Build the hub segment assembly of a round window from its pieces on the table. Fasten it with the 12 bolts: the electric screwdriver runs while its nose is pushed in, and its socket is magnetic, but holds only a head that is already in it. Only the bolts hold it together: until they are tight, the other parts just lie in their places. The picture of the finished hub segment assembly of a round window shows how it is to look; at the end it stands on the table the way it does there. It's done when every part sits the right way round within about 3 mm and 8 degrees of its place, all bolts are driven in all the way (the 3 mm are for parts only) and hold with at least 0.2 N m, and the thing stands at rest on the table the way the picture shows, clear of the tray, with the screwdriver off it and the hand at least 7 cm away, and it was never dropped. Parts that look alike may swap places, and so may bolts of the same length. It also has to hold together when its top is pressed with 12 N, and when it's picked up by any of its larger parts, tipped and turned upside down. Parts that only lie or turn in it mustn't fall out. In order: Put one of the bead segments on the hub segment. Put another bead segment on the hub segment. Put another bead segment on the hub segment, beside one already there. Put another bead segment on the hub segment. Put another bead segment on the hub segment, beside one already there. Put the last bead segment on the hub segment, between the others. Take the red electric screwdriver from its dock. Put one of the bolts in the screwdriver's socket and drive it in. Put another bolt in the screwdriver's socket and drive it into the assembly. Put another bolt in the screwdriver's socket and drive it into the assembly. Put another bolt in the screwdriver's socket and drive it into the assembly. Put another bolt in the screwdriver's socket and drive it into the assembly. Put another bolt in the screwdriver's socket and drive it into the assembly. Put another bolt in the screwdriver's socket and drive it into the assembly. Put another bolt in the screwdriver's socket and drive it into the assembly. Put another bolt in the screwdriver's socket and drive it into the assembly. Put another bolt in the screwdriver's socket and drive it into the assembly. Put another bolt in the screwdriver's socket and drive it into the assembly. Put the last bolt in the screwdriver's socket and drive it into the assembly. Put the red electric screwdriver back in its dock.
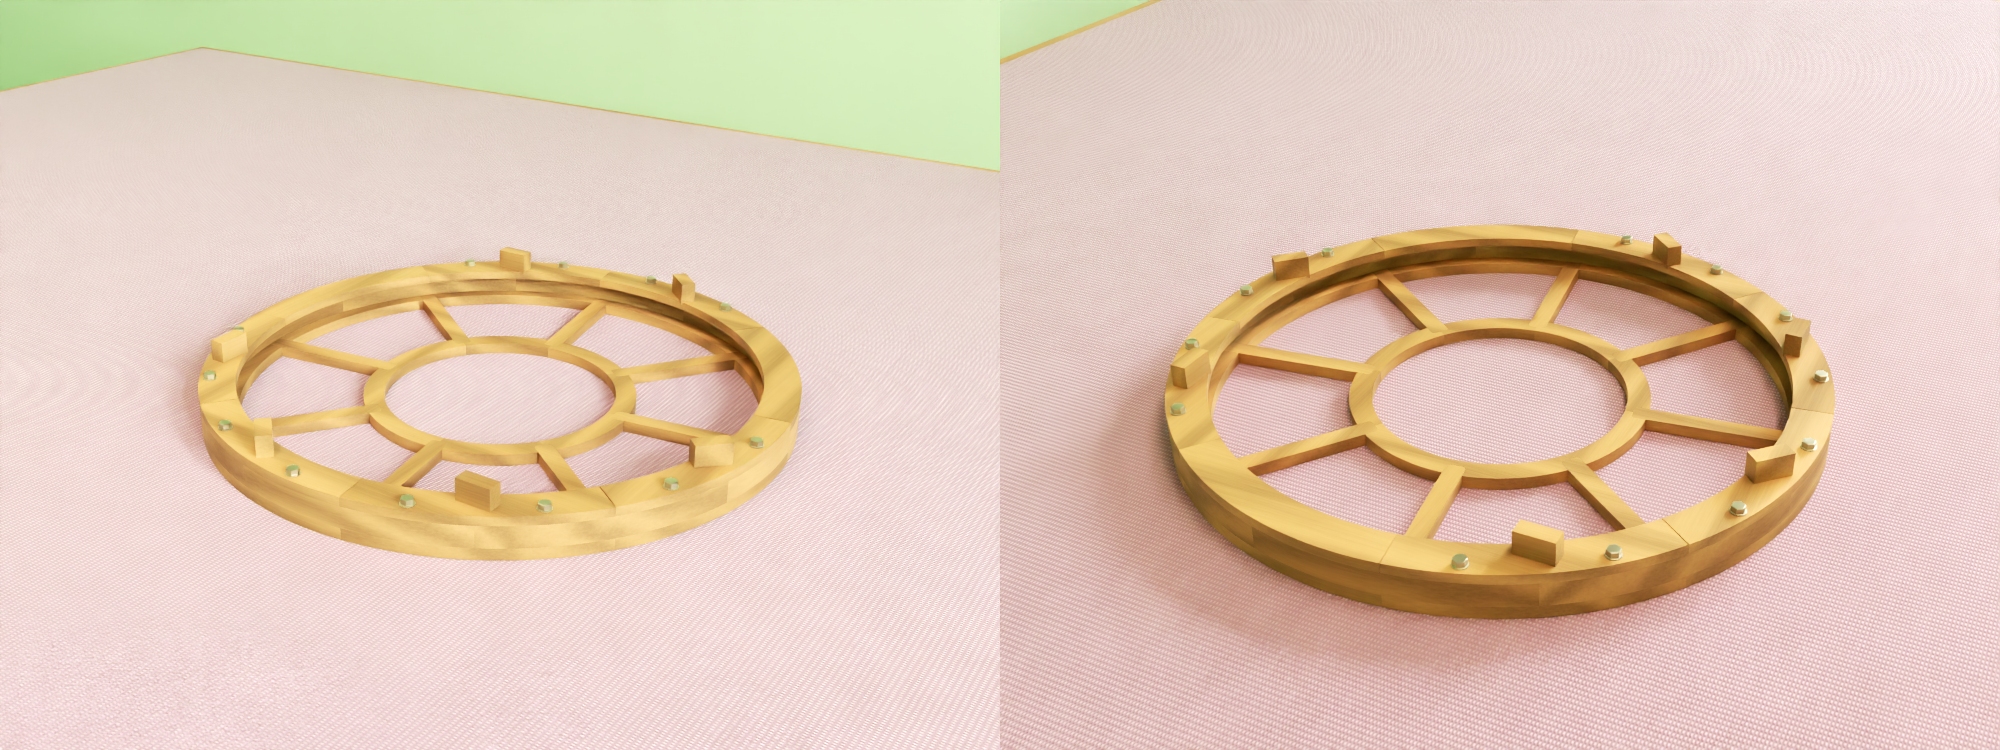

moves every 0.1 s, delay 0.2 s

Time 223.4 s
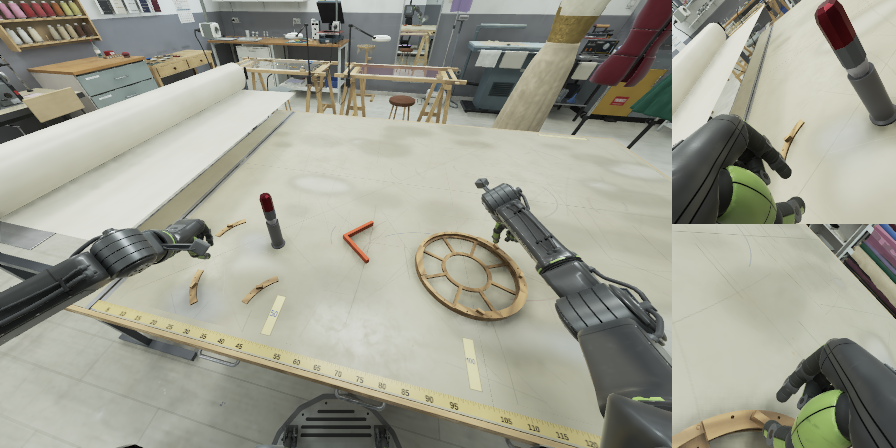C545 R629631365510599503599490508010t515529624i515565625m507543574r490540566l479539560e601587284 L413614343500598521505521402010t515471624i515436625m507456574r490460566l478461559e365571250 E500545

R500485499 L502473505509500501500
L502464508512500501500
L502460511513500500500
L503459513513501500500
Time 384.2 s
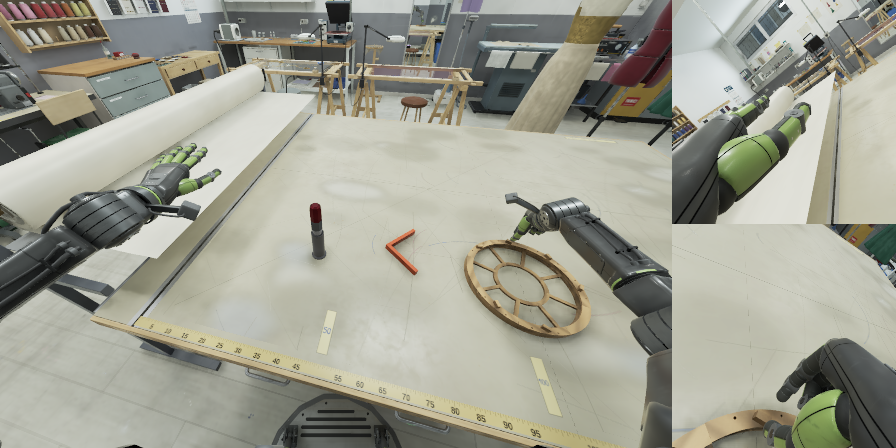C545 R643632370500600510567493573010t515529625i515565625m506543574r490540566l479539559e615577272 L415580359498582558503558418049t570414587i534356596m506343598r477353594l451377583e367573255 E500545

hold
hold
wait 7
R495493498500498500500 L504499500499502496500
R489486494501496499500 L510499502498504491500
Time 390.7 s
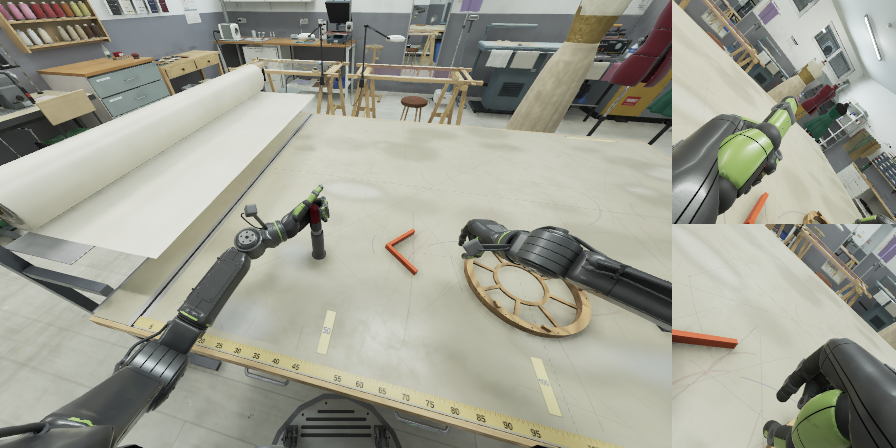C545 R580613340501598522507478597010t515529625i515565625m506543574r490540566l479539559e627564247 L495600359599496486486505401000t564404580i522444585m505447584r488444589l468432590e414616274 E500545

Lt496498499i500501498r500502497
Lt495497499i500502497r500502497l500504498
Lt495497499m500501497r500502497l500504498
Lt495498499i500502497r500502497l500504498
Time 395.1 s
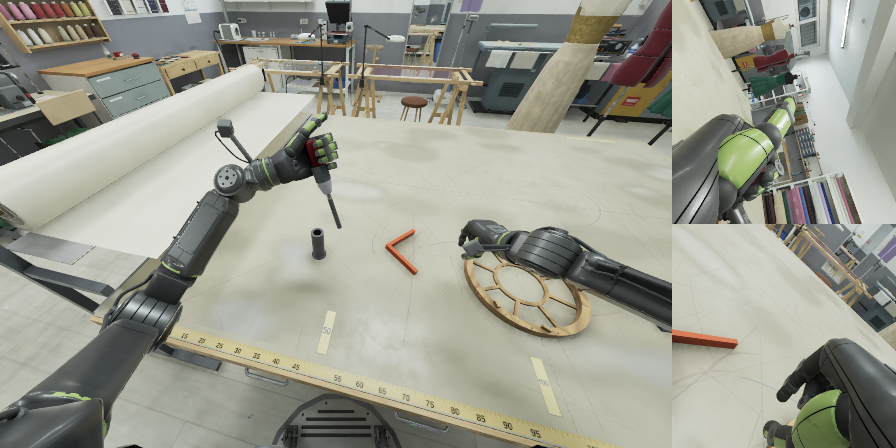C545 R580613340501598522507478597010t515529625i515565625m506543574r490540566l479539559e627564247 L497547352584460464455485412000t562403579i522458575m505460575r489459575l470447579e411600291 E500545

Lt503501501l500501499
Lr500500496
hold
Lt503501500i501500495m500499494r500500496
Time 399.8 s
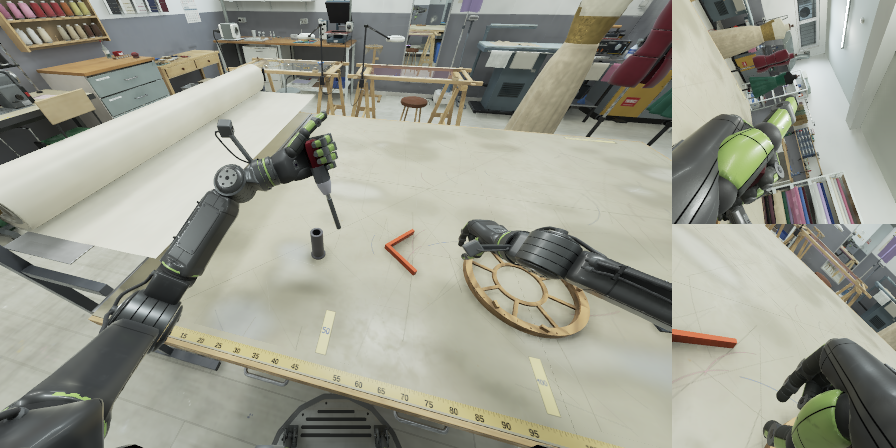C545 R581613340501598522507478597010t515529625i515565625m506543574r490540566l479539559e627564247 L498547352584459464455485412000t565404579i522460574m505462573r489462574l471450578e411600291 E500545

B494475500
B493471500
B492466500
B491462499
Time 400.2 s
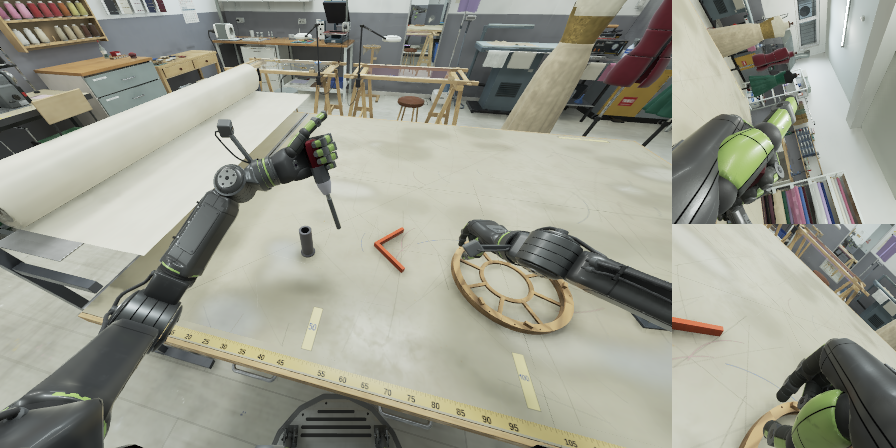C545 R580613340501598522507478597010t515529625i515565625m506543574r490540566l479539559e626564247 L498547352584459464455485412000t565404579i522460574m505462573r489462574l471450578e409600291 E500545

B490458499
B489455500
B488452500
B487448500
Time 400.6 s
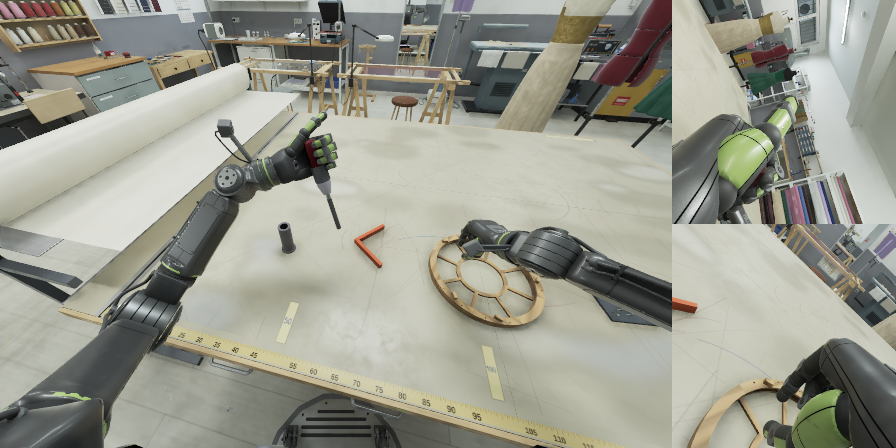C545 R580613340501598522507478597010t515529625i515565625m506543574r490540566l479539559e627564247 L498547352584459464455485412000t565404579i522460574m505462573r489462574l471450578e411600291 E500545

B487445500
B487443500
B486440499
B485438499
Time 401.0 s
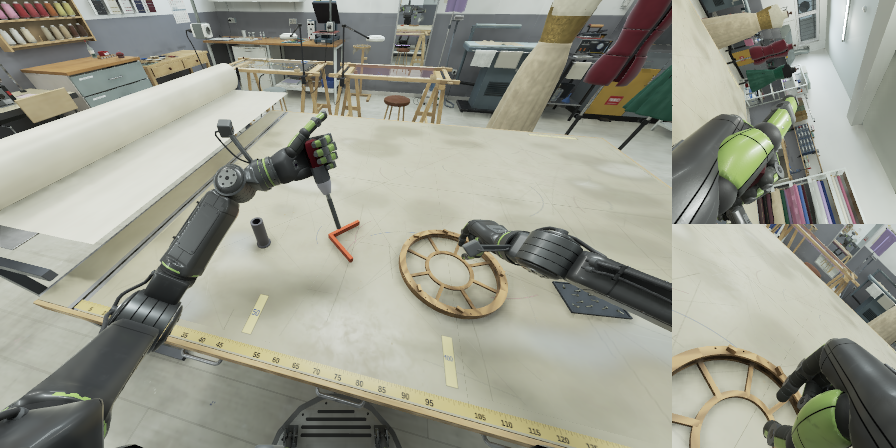C545 R580613340501598522507478597010t515529625i515565625m506543574r490540566l479539559e624564248 L498546352584459464455485412000t565404579i522460574m505462573r489462574l471450578e408600292 E500545

B484437500
B484436500
B484435500
B485435500
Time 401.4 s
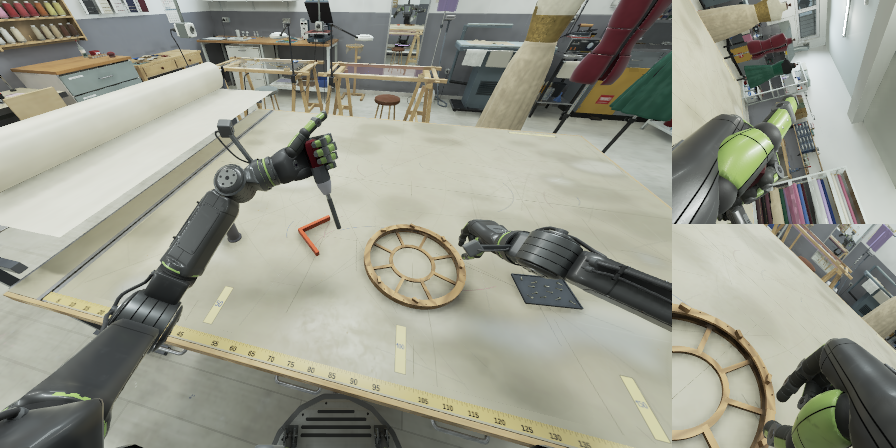C545 R580613340501598522507478597010t515529625i515565625m506543574r490540566l479539559e624564248 L498547352584459464455485412000t565404579i522460574m505462573r489462574l471450578e407600292 E500545

B485435500
B484436499
B484437499
B485437500
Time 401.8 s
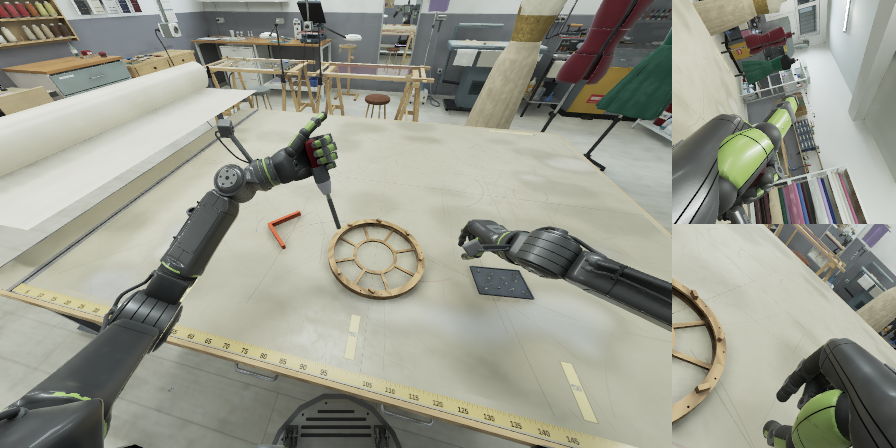C545 R580613340501598522507478597010t515529625i515565625m506543574r490540566l479539559e623564248 L497547352584460464455485412000t565404579i522460574m505462573r489462574l471450578e407600292 E500545

B486439500
B486442500
B486444500
B487446500
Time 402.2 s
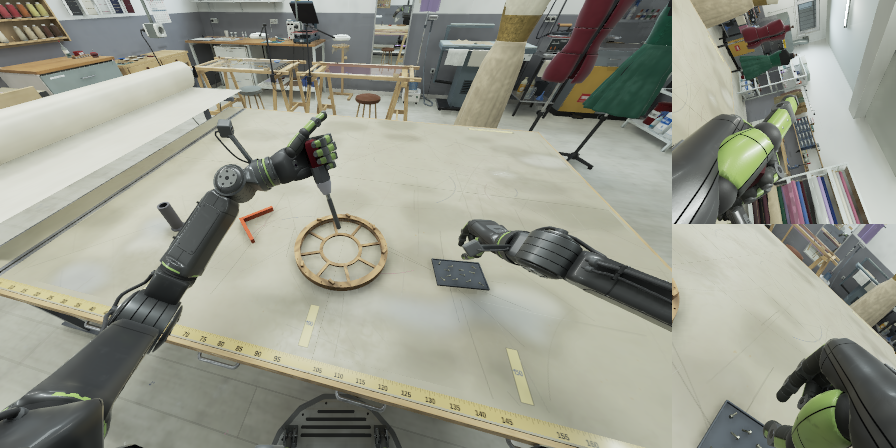C545 R580613341501598522507478597010t515529625i515565625m506543574r490540566l479539559e623564248 L497546352584460464455485412000t565404579i522460574m505462573r489462574l471450578e407600292 E500545

B488448499
B488451499
B489455500
B490460500
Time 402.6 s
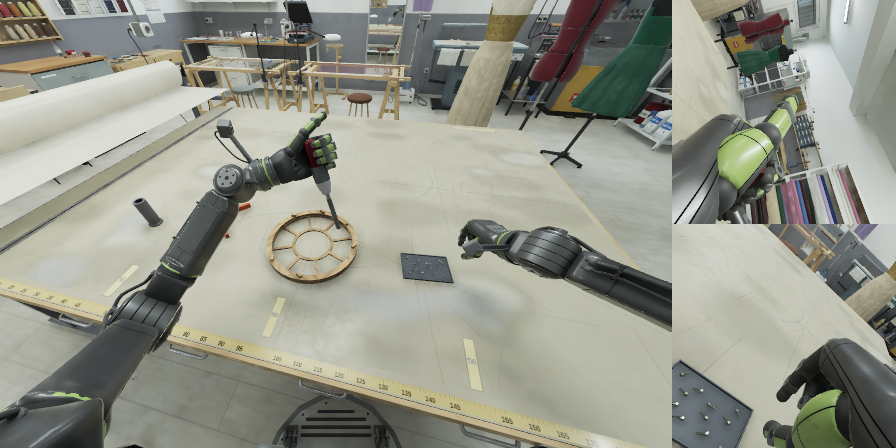C545 R580613341501598522507478597010t515529625i515565625m506543574r490540566l479539559e624564248 L497547352584459464455485412000t565404579i522460574m505462573r489462574l471450578e408600292 E500545

B491464500
L496499499 B492467500
B494472500
Lr500499495 B495477500
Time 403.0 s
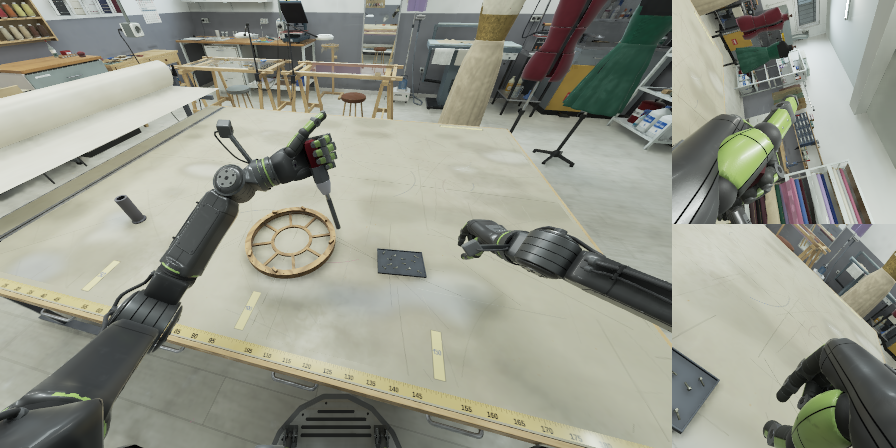C545 R580613341501598522507478597010t515529625i515565625m506543574r490540566l479539559e625564248 L497547352584459464455485412000t565404579i522460574m505462573r489462574l471450578e408600291 E500545

B495481500
B496486500
B501502500
Lr500499495
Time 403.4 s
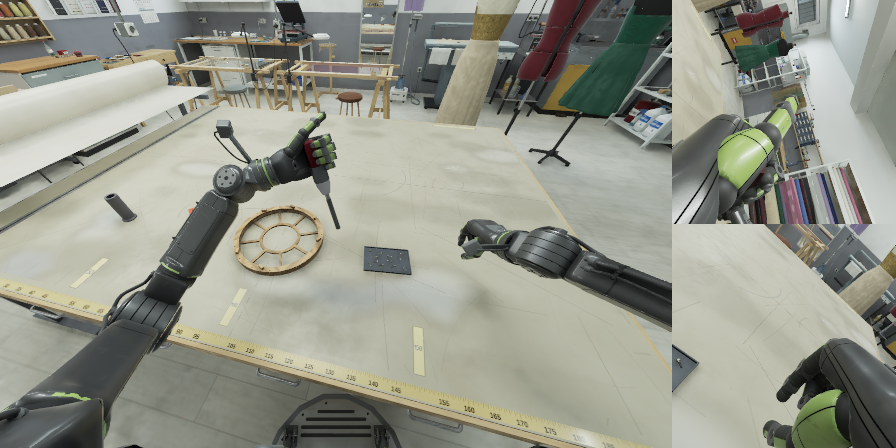C545 R580613340501598522507478597010t515529625i515565625m506543574r490540566l479539559e626564248 L497547352584459464455485412000t565404579i522460574m505462573r489462573l471450578e409600291 E500545

hold
hold
hold
hold
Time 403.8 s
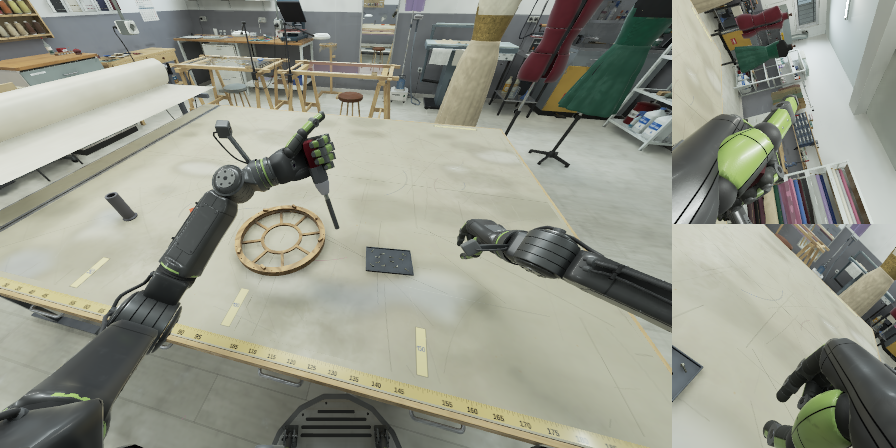C545 R580613340501598522507478597010t515529625i515565625m506543574r490540566l479539559e629564247 L497547353584459464455485412000t565404579i522460574m505463573r489462573l471450578e412600290 E500545

hold
hold
hold
hold
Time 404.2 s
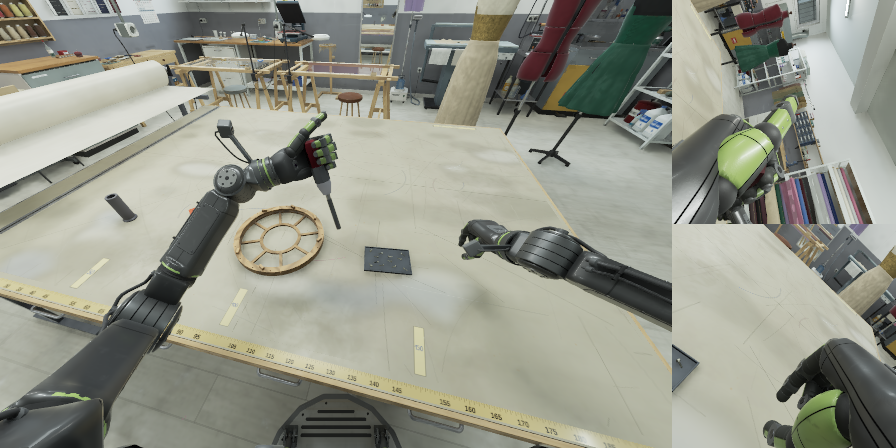C545 R580613340501598522507478597010t515529625i515565625m506543574r490540566l479539559e627564247 L497547352584460464455485412000t565404579i522460574m505463573r489462573l471450578e410600291 E500545

hold
hold
hold
hold
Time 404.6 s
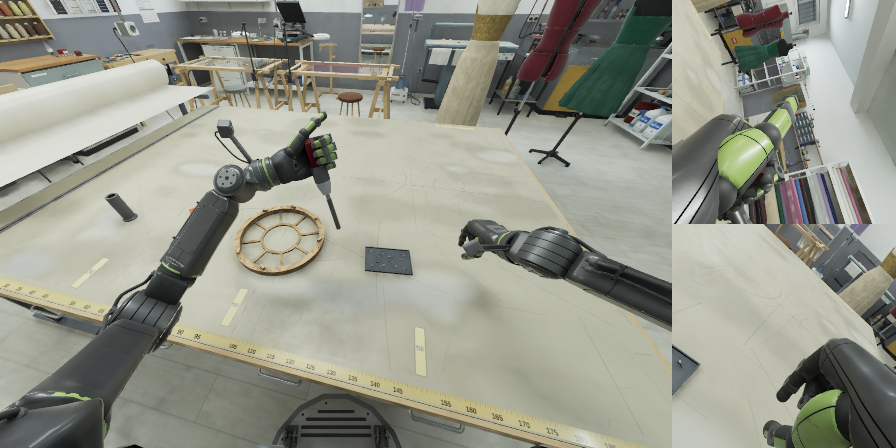C545 R580613340501598522507478597010t515529625i515565625m506543574r490540566l479539559e627564247 L497547352584460464455485412000t565404579i522460574m505463573r489462573l471450578e411600291 E500545

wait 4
B500502500
B502506500
B503509500
B502511500
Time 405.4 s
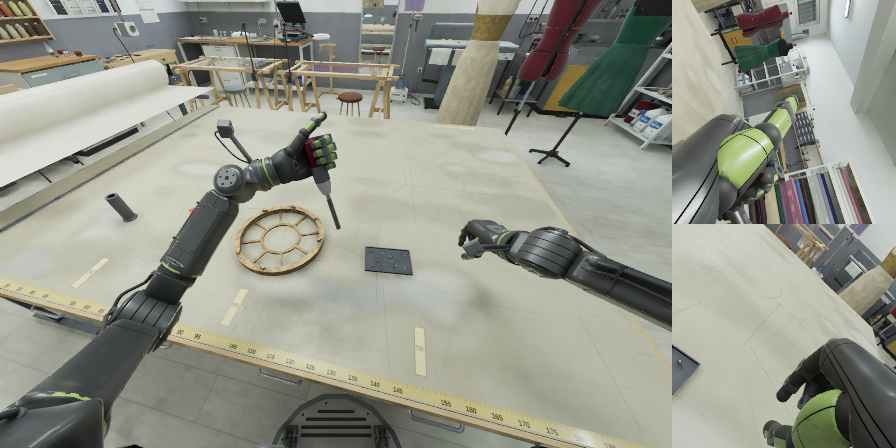C545 R580613340501598522507478597010t515529625i515565625m506543574r490540566l479539559e627564247 L497547352584460464455485412000t565404579i522460574m505463573r489462573l471450578e410600291 E500545

B502512500
B503514500
B504515500
L500498499 B504516500
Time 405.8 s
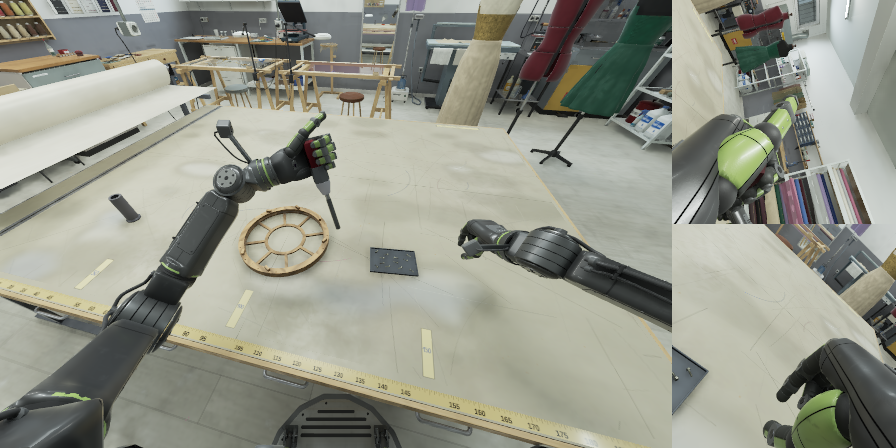C545 R580613340501598522507478597010t515529625i515565625m506543574r490540566l479539559e627564247 L497547352584459464455485412000t565404579i522460574m505463573r489462573l471450578e411600290 E500545

B504517500
R499499499 B504518500
B505518500
L499498498 B505519500
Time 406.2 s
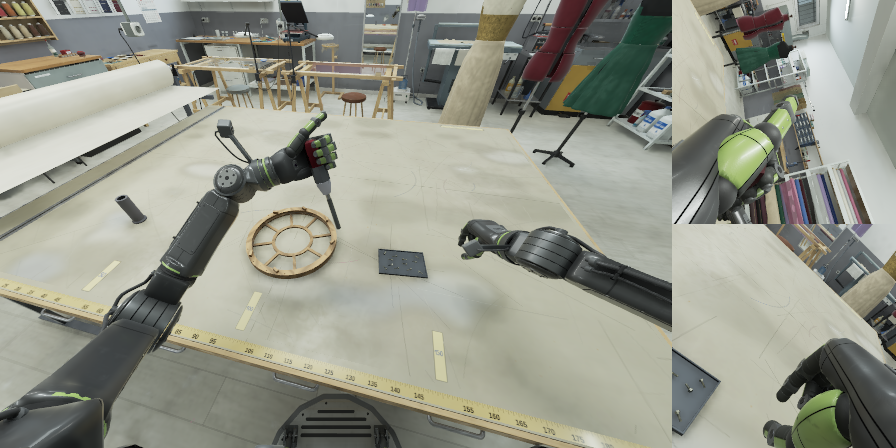C545 R580613340501598522507478597010t515529625i515565625m506543574r490540566l479539559e627564247 L497547352584460464455485412000t565404579i522460574m505463573r489462573l471450578e411600291 E500545

B498495500
hold
hold
Li500499495
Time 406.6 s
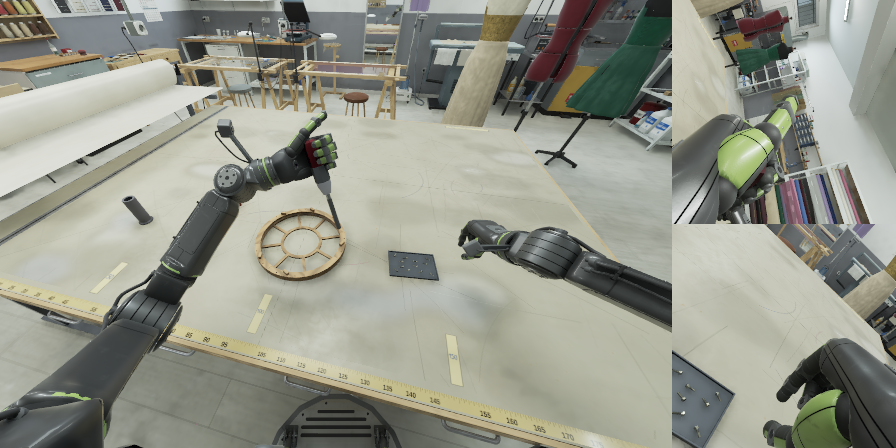C546 R582613340502598522507478597010t515529625i515565625m506543574r490540566l479539559e631564246 L498547352584458464455485412000t565404579i522460574m505463573r489462573l471450578e415600290 E500545

hold
hold
hold
Lr500499495
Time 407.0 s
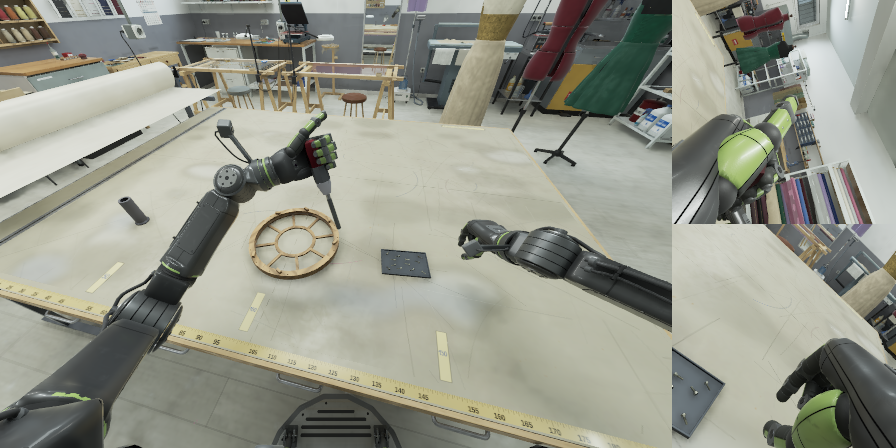C545 R580613341501598522507478597010t515529625i515565625m506543574r490540566l479539559e626564248 L497546352584460464455485412000t565404579i522460574m505463573r489462573l471450578e409600291 E500545

hold
hold
hold
hold
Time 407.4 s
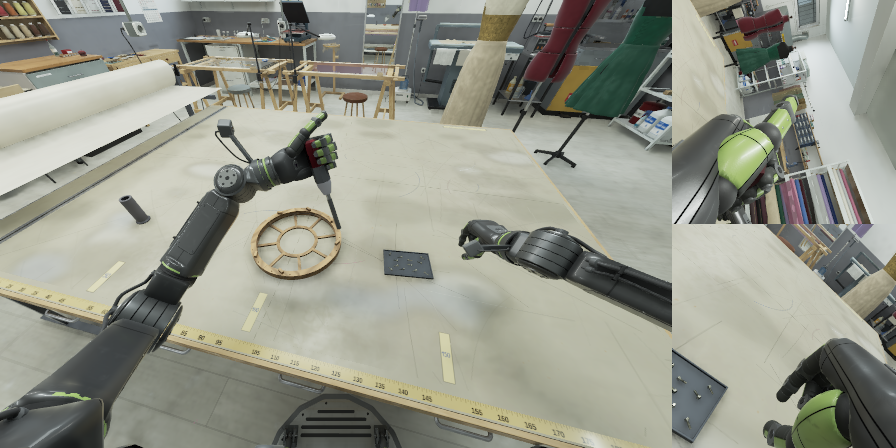C545 R580613340501598522507478597010t515529625i515565625m506543574r490540566l479539559e627564247 L498546352584460464455485412000t565404579i522460574m505463573r489462573l471450578e411600291 E500545

Ll500501499
hold
hold
hold
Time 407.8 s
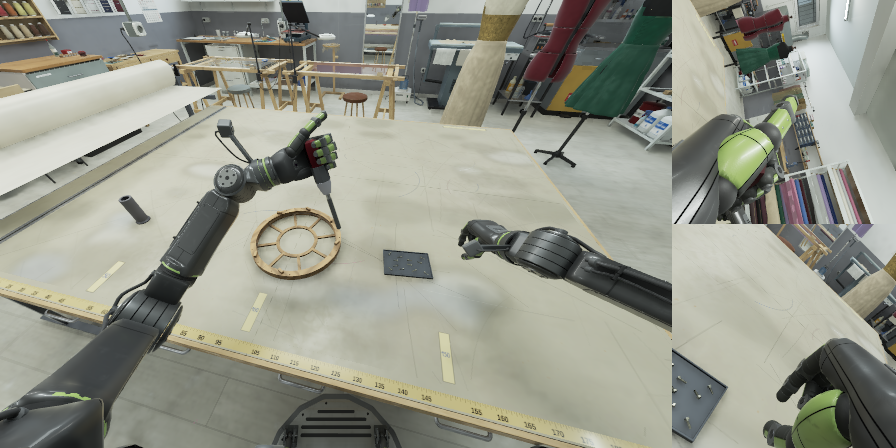C545 R580613340501598522507478597010t515529625i515565625m506543574r490540566l479539559e627564247 L498547352584459464455485412000t565404579i522460574m505463573r489462573l471450578e411600291 E500545

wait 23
Rt500498500i499503501
Rt500487502i499515502
Rt500473502i499527502
Rt501466499i500531499
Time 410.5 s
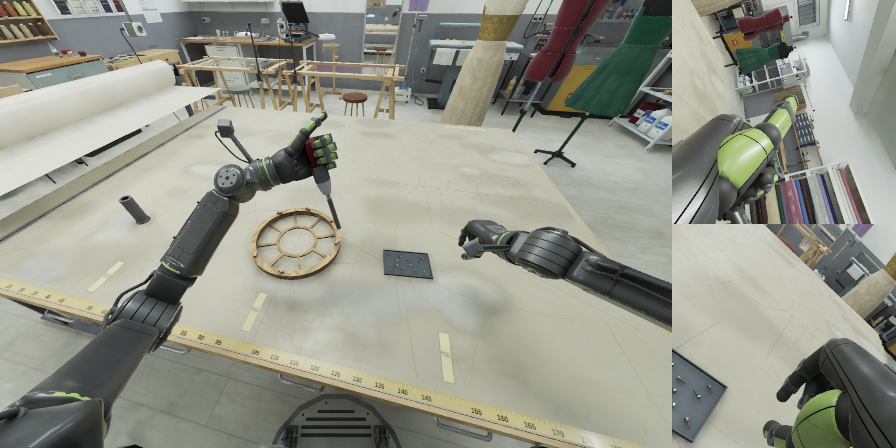C545 R580613340501598522507478597010t515529625i515565625m506543574r490540566l479539559e627564247 L498547352584460464455485412000t565404579i522460574m505463573r489462573l471450578e411600291 E500545

Rt500470496i501526496
Rt500482496
hold
hold
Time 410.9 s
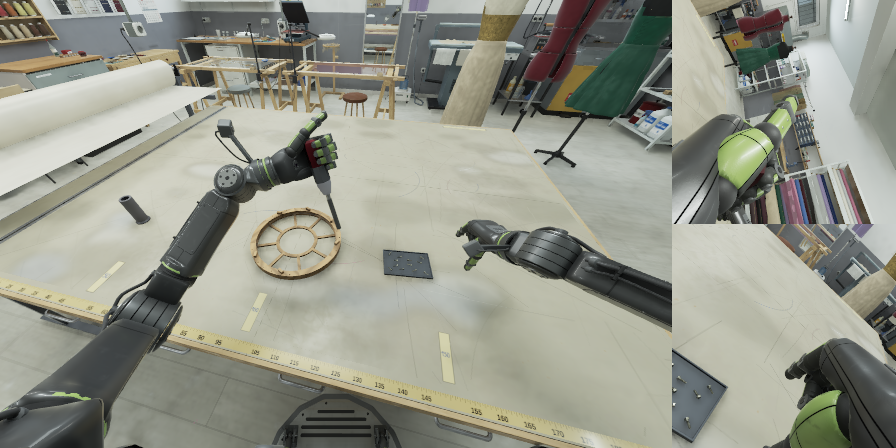C545 R580613340501598522507478597060t515496625i514599626m506544574r490540566l479539559e627564247 L498547352584460464455485412000t565404579i522460574m505463573r489462573l471450578e411600291 E500545

hold
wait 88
L496499499502499502500
L489501500506496507500
L480503501511493513500
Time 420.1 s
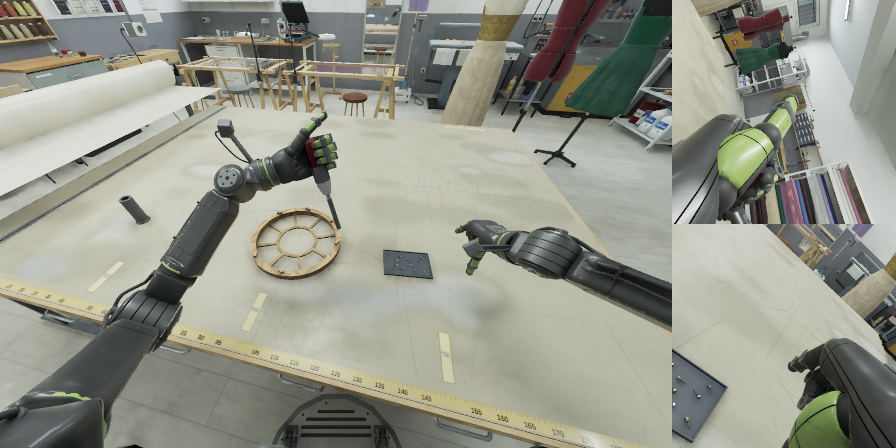C545 R580613340501598522507478597072t515487623i515605624m506544574r490540566l479539559e627564247 L498547352584460464455485412000t565404579i522460574m505463573r489462573l471450578e411600291 E500545

L473507502515491519500
L468509503517489522500
L466510503517488524500
L466509502516488525500
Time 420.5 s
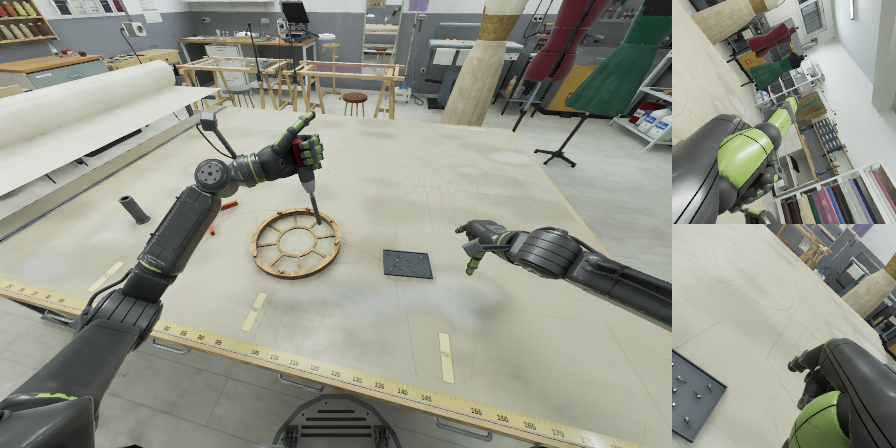C545 R580613340501598522507478597072t515487623i515605624m506544574r490540566l479539559e627564247 L490550354593481468466492406000t565404579i522461574m505463573r489462573l471450578e402595289 E500545

L466508502516488526500l500501498
L467508502515488526500r500499495
L468509502513488526500
L469510503512488527500i500499495
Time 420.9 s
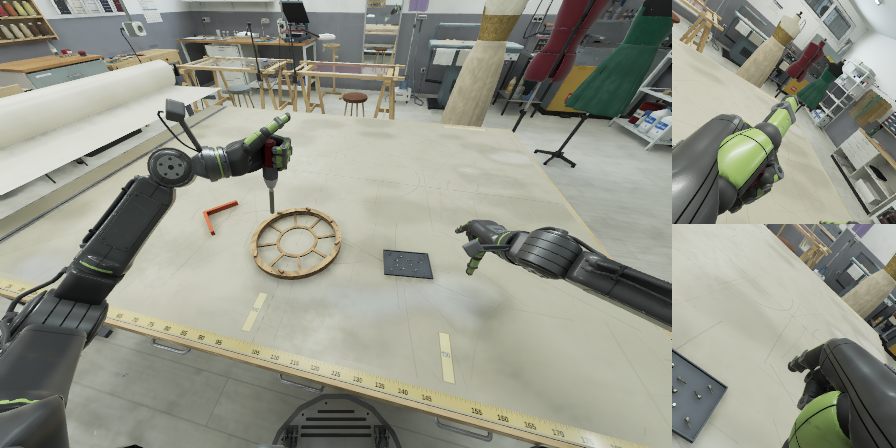C545 R580613340501598522507478597072t515487623i515605624m506544574r490540566l479539559e627564247 L476556356596523486484507402000t565404579i522461574m505463573r489462573l471450578e388585284 E500545

L470511503512488528500m500498494
L471512502511488528500
L472513502509488528500
L474514502508489527500i500499495
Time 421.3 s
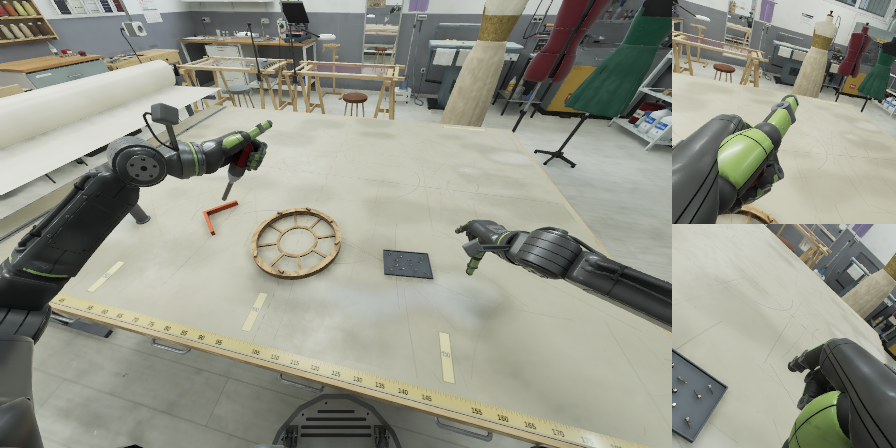C545 R580613340501598522507478597072t515487623i515605624m506544574r490540566l479539559e627564247 L461563359580559511497523403000t565404579i522461573m505463573r489462573l471451577e378576278 E500545

L477516502507491523500r500499495
L481518502505492520500
L483520501504493519500
L483521501505493518500i500499495
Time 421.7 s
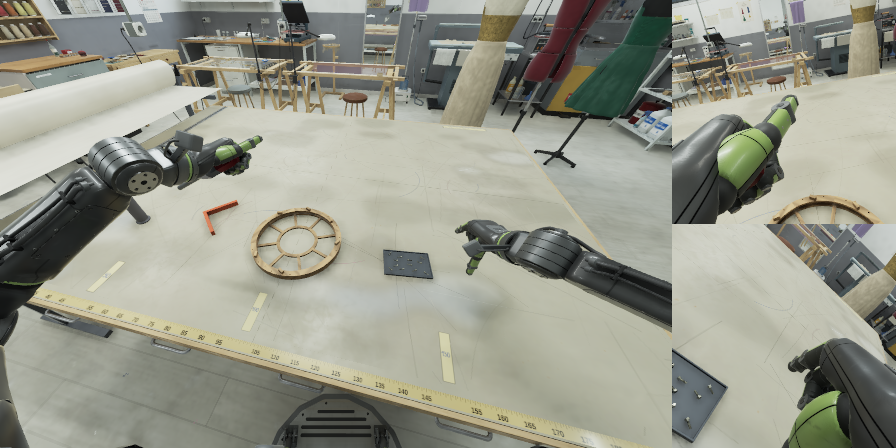C545 R580613341501598522507478597072t515487623i515605624m506544574r490540566l479539559e627564247 L447572362546583533502536407000t565404579i522461573m505463573r489463573l471451577e374572274 E500545

L483521501505493518500
L483522501504493518500
L484522501504493518500m500498494
L488518500504494515500
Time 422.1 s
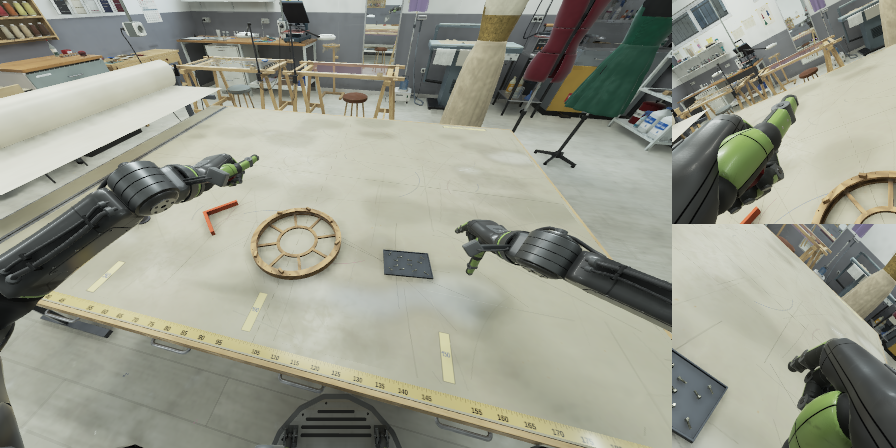C545 R580613341501598522507478597072t515487623i515605624m506544574r490540566l479539559e627564247 L439581363522588542501543410000t565404579i522461573m505463573r489463573l471451577e374573273 E500545

L494507499
Li500499495
L500498499500500501500
L500498499
